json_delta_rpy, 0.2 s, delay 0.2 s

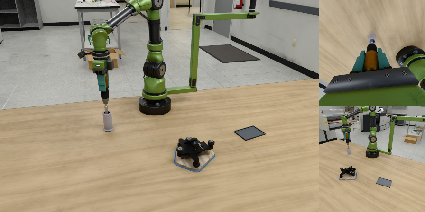R 156 -254 970, 0 0 -100, -94 34 0, 34. Camera 1237 -277 1404, -87 21 -45, 24 97 0

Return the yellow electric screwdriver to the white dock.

{"arm": {"position": {"x": -0.2, "y": -0.1, "z": -15.1}, "grip": 0.00}}
